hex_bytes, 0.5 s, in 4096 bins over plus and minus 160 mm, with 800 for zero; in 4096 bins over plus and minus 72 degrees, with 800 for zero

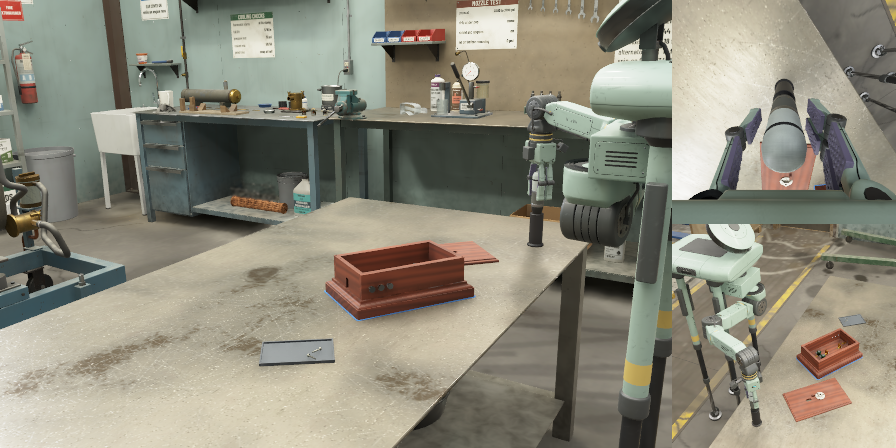R 578 435 1841, 0 100 0, 24 0 -97, 58. Base. Camera 1359, -1 27 96, 100 3 0

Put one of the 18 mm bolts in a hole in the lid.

7C38244908017FE7C17EB800800800
